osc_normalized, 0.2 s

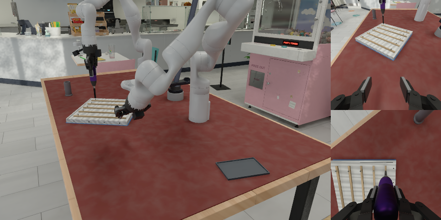R 457 -116 192, -1 0 -100, -55 -83 0, 35. L 434 380 119, 0 -77 -64, -100 0 0, 60. Camera 730 1251 489, -44 -82 -36, -88 47 0

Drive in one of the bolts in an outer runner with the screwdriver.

[0.001, -0.001, -0.032, 0.000, 0.000, 0.000, 0.99, 0.000, 0.000, 0.000, 0.000, 0.000, 0.000, -0.41]
